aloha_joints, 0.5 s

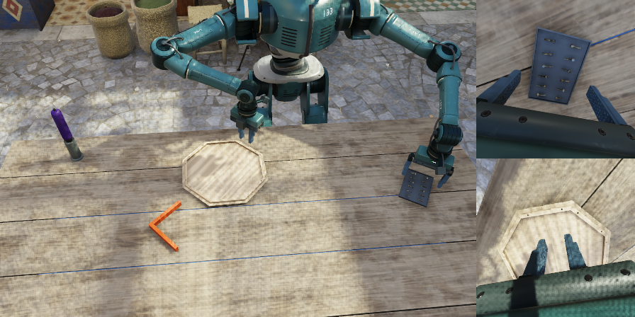R joints 83 62 -103 128 -105 77 -72, 339 -232 111, 0 0 -100, 65 76 0, 30. L joints 75 48 -95 67 -93 72 -14, 539 368 58, 0 -1 -100, -55 -83 1, 110. Torso joints 402. Base. Camera 1288 -352 1064, -66 6 -75, 9 100 0
[1.314, 0.838, -1.651, 1.162, -1.617, 1.256, -0.250, 1.00, 1.450, 1.084, -1.804, 2.227, -1.826, 1.342, -1.258, 0.27, 0.402, 0.000, 0.000, 0.000]

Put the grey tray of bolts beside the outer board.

[1.248, 0.793, -1.659, 1.084, -1.630, 1.189, -0.283, 1.00, 1.450, 1.084, -1.804, 2.227, -1.826, 1.342, -1.258, 0.27, 0.402, 0.000, 0.000, 0.000]
